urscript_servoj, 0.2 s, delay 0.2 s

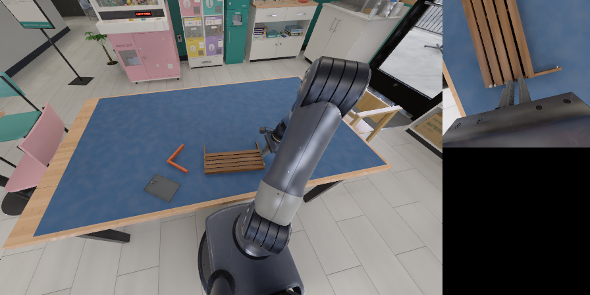R joints 36 39 99 20 53 -135, 402 -171 46, 3 31 -95, 100 -8 1, 11. Torso joints 430. Base. Camera 13 137 687, 59 -12 -80, -20 -98 0
servoj([0.6276, 0.6834, 1.7193, 0.3490, 0.9236, -2.3500])
rq_move(229)
set_torso([0.430])
set_base([0.000, 0.000, 0.0000])

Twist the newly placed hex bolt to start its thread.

servoj([0.4699, 0.5909, 1.8146, 0.0443, 0.7396, -2.0281])
set_base([0.000, 0.000, -0.0001])
